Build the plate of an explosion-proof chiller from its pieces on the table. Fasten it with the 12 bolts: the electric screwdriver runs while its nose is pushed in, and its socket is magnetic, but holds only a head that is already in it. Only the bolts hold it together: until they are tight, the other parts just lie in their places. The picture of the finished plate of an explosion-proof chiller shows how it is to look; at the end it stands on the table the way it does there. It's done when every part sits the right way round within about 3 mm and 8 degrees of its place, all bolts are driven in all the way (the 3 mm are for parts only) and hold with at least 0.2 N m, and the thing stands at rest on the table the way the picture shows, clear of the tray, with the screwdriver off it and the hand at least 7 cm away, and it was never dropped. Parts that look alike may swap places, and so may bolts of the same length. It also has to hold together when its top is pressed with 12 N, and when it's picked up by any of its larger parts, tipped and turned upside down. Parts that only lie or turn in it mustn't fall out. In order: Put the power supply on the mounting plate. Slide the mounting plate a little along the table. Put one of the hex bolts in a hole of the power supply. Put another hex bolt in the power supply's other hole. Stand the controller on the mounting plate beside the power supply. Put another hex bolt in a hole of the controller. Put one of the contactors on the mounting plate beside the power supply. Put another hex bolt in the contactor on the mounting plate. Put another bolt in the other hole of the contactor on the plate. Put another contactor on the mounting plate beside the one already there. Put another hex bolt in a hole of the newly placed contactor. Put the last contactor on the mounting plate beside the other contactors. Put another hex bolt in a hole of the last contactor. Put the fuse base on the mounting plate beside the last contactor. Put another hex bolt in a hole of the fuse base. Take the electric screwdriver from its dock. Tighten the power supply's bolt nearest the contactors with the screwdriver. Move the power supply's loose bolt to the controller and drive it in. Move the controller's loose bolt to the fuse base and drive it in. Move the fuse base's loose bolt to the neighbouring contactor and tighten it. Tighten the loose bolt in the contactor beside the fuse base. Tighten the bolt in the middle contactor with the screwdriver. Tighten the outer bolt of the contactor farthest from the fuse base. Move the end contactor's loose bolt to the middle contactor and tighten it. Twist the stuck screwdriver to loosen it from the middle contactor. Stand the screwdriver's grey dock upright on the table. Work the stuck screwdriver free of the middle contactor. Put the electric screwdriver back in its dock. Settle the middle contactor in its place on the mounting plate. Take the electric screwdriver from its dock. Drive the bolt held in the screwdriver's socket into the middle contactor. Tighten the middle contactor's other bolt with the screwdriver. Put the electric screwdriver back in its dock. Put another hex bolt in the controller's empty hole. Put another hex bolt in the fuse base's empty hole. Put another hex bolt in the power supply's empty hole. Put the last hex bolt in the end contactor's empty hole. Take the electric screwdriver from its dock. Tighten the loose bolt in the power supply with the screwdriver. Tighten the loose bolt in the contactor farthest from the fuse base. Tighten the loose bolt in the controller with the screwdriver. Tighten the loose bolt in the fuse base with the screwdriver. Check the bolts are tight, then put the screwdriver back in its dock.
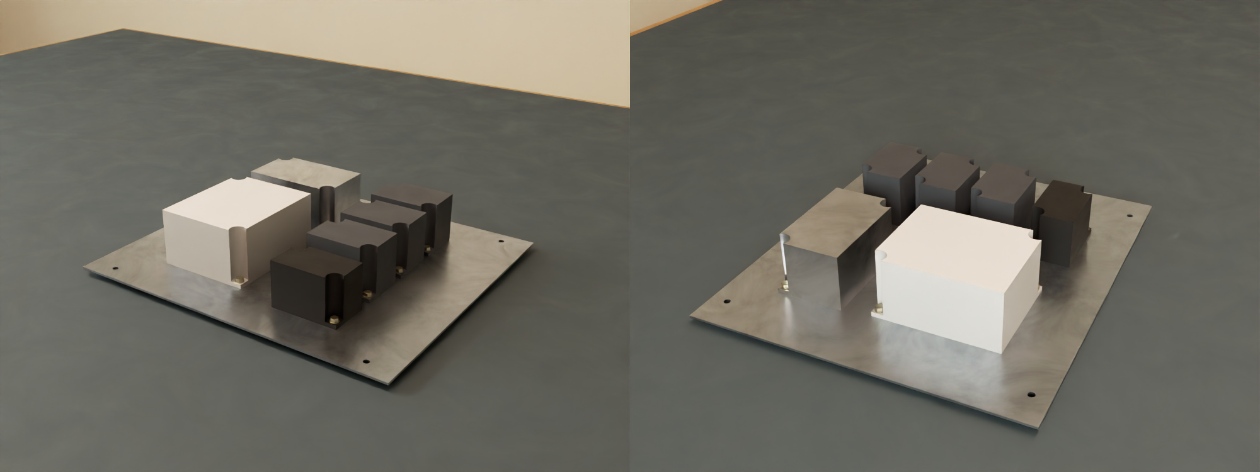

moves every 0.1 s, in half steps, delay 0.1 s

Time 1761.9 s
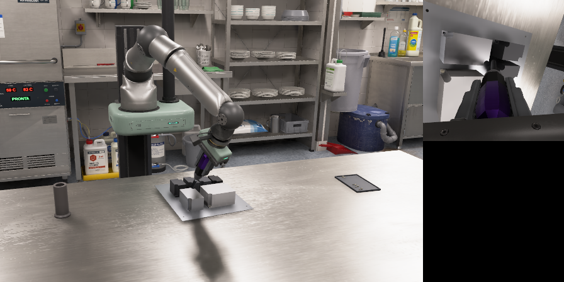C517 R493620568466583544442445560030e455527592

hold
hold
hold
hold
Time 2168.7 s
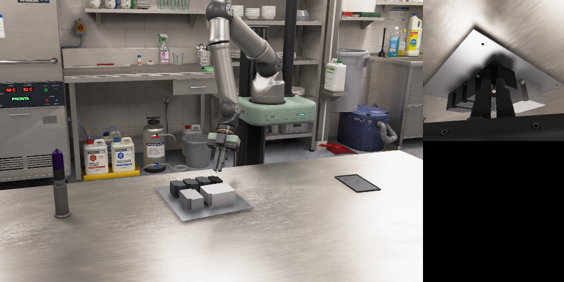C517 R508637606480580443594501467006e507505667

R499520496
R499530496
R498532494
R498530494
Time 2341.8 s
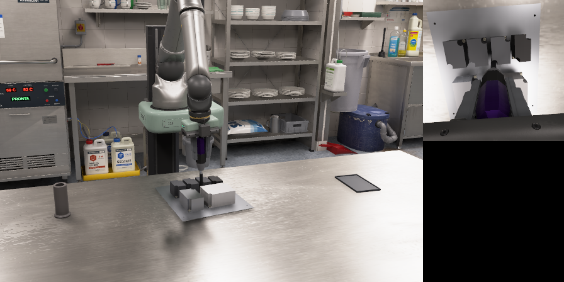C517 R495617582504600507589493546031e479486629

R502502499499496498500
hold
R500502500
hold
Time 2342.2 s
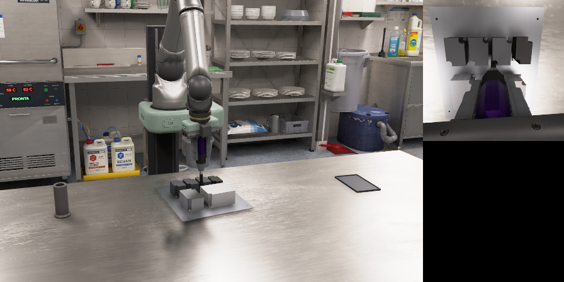C517 R495617582504600507586493550031e478486629

hold
hold
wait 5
R502502499500506500500
R502504499498516501500
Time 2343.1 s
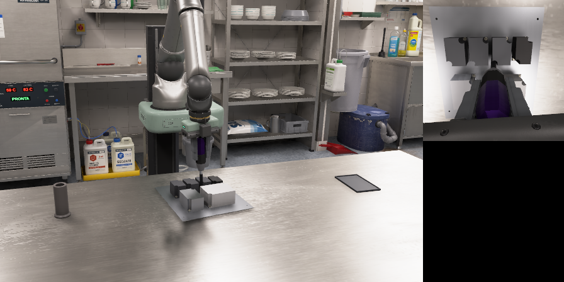C517 R495617582504600507586493550031e478486629

R500504500498532501500
R500504500500544503500
R500506500500546503500
R501506502500544503500
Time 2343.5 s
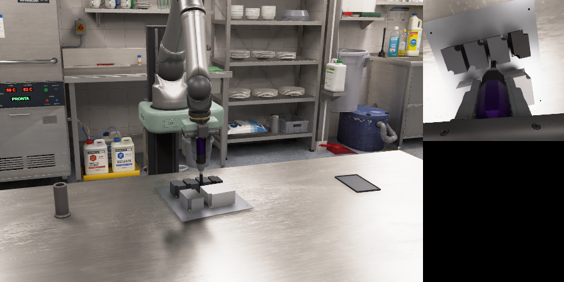C517 R495618582504600506596494526031e480486629

R500506500500538503500
R500506500501530502500
R500506500501526502500
R501506502500522503500
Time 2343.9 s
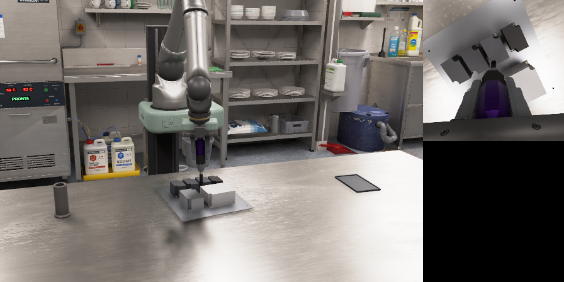C517 R495618581504600506600496501031e483487630

R501508502500520503500
R500508500501522502500
R498508501500522500500
R500508503498520501500
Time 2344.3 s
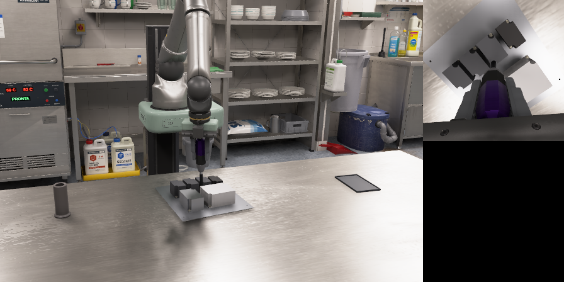C517 R494619581504600506599497483031e485487630

R501508502500520503500
R500508500501520502500e518508500
R500508500501516502500
R501508502500512503500
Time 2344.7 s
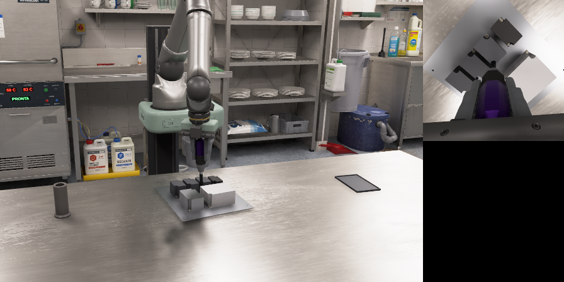C517 R494619581504600506596498471031e487487631

hold
hold
R500508500500502500500
hold
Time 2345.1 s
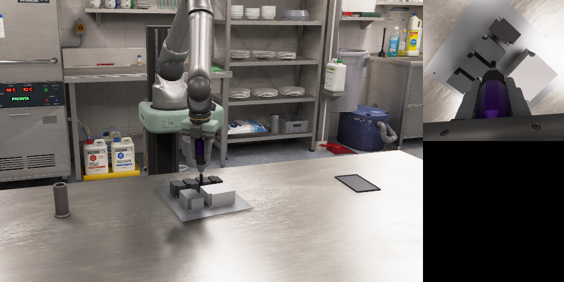C517 R494619581503600506594499467031e488487632

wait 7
R500506500
R500502500
R500496500
R500490500
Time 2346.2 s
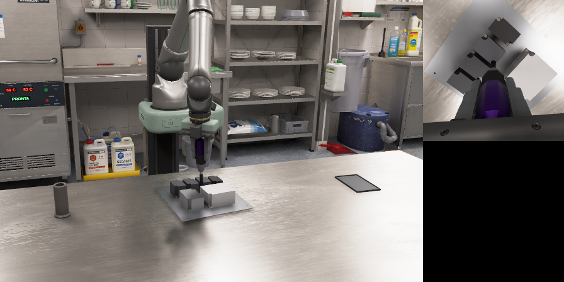C517 R494618581503600506594499467031e488487632

R499490498
R499488498
hold
hold
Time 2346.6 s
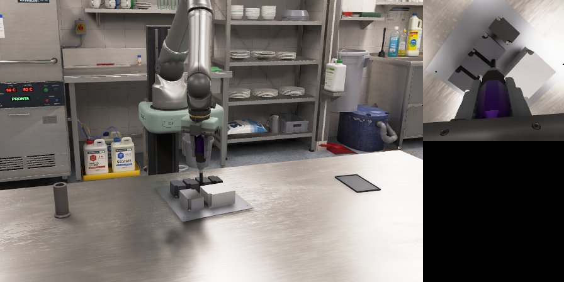C517 R494616581503600505594499467031e488486633

hold
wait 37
R500496500
R502488499
R500478497
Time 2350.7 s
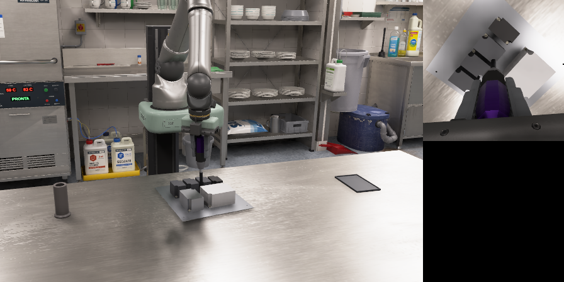C517 R494616581503600506594499467031e488486633

R498466494
R498456488
R499454480
R501458467
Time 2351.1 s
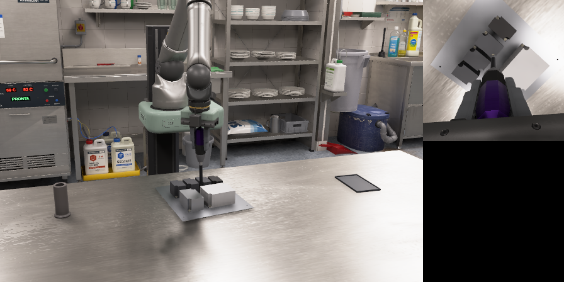C517 R494608579503600505594499467031e486483636

R507472452
R512486437
R515494422
R516496416502500499500
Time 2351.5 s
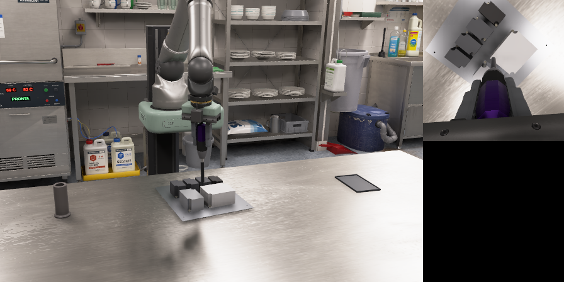C517 R496603564503600506594500466031e487487631

R515496422
R514496433
R511498454
R505500475
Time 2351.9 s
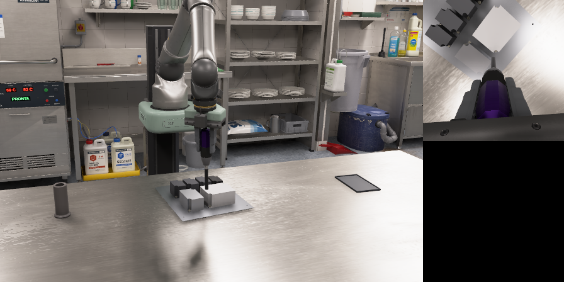C517 R499602550503600507594499466031e489495624

R501498489
hold
hold
hold
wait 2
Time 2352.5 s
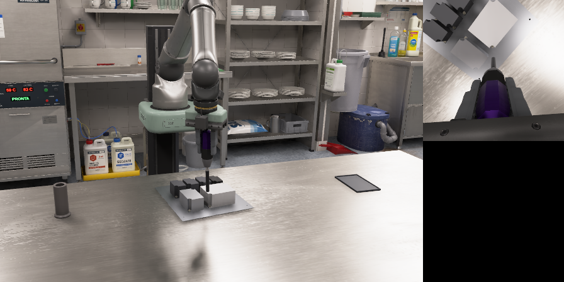C517 R499602548503600506594499466031e489497622

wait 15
R501498502
R503500510498500501500
R505504519496500501500
R508518522496500501500
R508532522
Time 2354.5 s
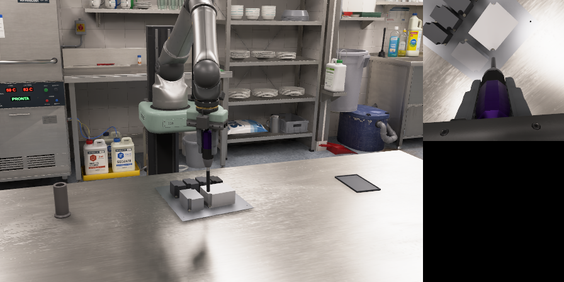C517 R500604551503600504594499466031e489495624

R506540516498500501500
R502538509
R502534506
R502530506
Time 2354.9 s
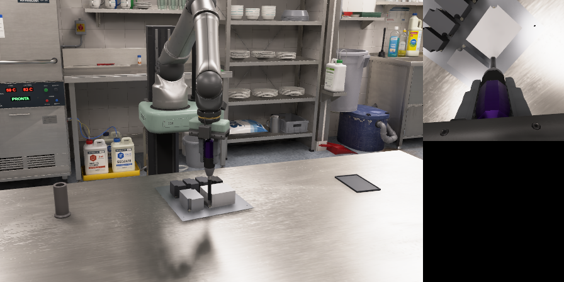C517 R501612554502600503594499466031e491497623

R501520504
R500510503
R500504500
R500504500500498500500
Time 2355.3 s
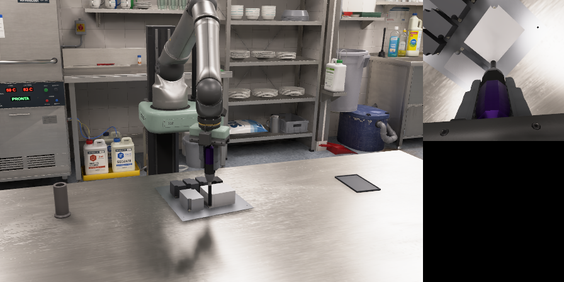C517 R502617555502600503594499466031e492499621

R500502500500494500500
R499502498500488500500
R500502497499480498500
R500504497499476498500
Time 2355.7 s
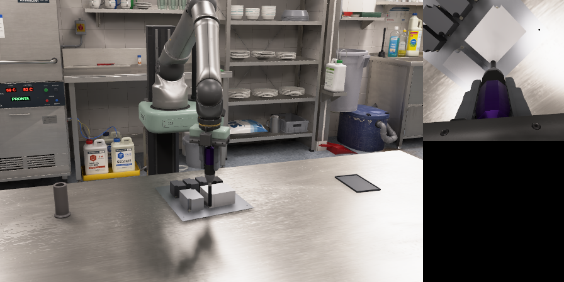C517 R502617555502600504596499473031e492499621

R503504500499474498500
R504504502499474498500
R503502503499474498500
R501502504500474497500
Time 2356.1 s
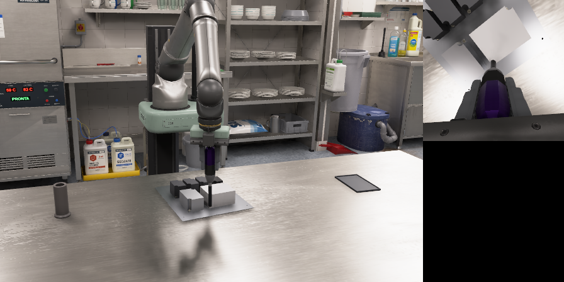C517 R502617555502600503600498493031e490499620

R500502503500472497500
R500504503500472497500
R497504503500474497500
R497502503502474499500
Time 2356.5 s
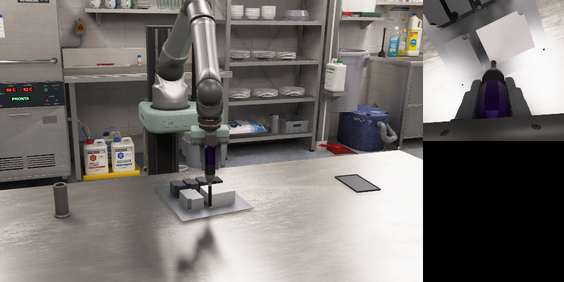C517 R502617556503600503599497513031e488498620

R497502500502472499500
R499504498500472500500
R500502497499474498500
R500502497499474498500
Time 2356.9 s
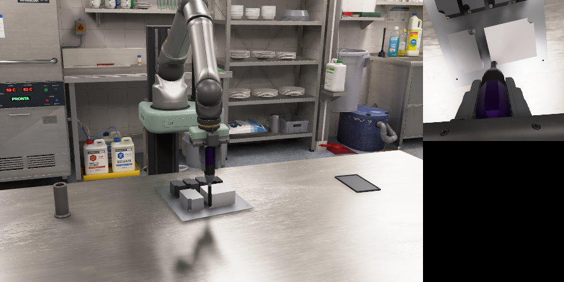C517 R502617556503600504594495534031e485498619

R503504497499476498500
R504504499497478500500
R503504500497486500500
R502504499499494498500
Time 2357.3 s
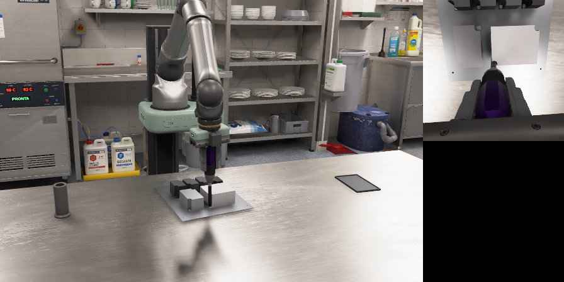C517 R502617556503600505587495550031e484499618

R500504500499498498500
hold
hold
hold
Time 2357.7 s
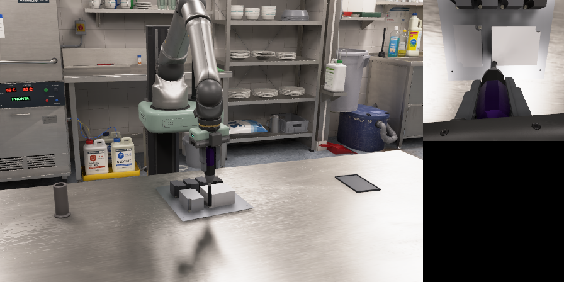C517 R502617556503600505586495551031e483499618

hold
hold
hold
hold
hold
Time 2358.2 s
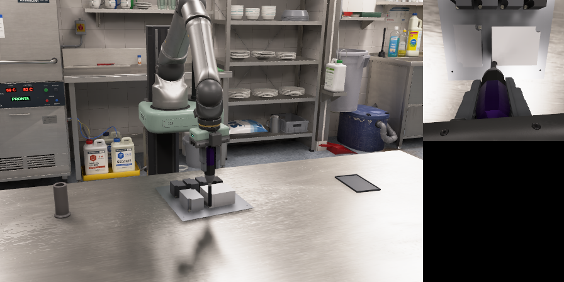C517 R502617556503600505586495551031e483498618

hold
R500504500499504498500
R500502500498518501500
R500500500500534503500
R500498500500546503500
R500498500500548503500
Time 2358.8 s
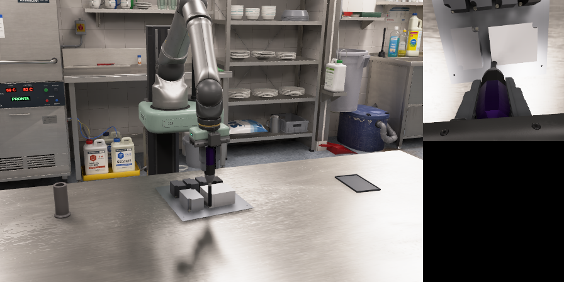C517 R502617556503600504592496539031e484498619

R500500500501532502500
R500500500500514500500
R500502500500510500500
R500502497500512500500
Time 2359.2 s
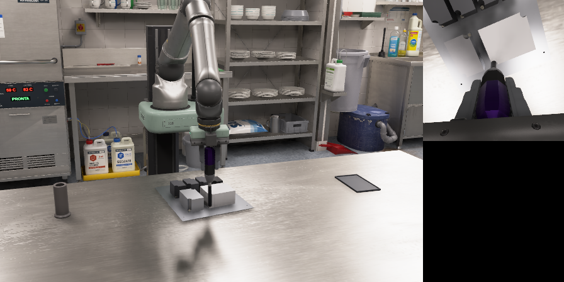C517 R502617556503600504599496515031e486498620

R500504497501516502500
R500502497498520501500
R503502500498522501500
R503502500498524501500
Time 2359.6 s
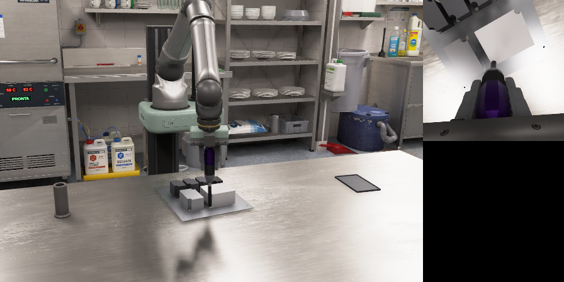C517 R502617555503600504600497502031e488499619

R503502500498524501500
R501500502498522501500
R500500503500522500500
R498500501500522500500
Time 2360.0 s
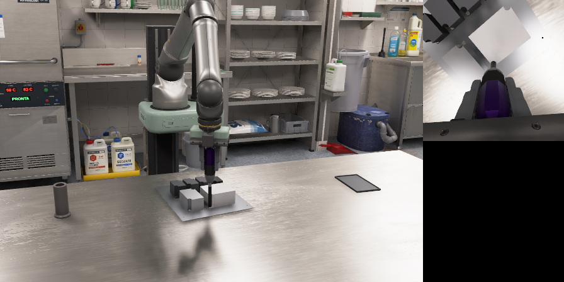C517 R502617555502600503598499482031e490499621

R498500501500522500500
R497500500501524502500
R499500498501524502500
R499500498501522502500
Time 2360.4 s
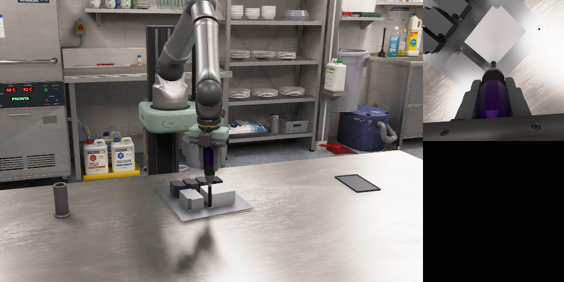C517 R501617555502600503594499467031e491499621

R499498498501522502500
R500498497501522502500
R502498499500520503500
R502498499500518503500
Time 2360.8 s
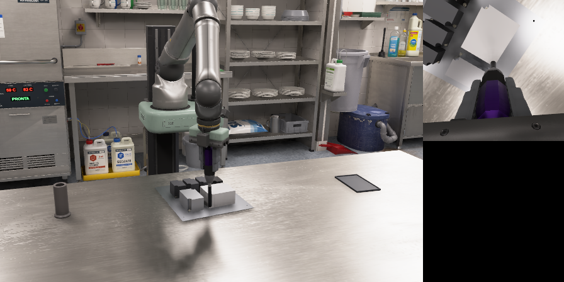C517 R501618554502600504587500451031e493500621

R500500500
R498500501500504500500
hold
hold
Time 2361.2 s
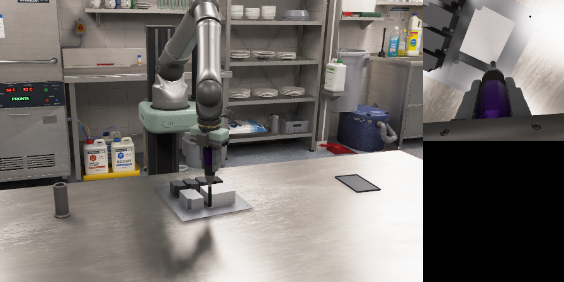C517 R501618554502600504583501444031e494500621

R498502501
hold
hold
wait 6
R500502500498496501500
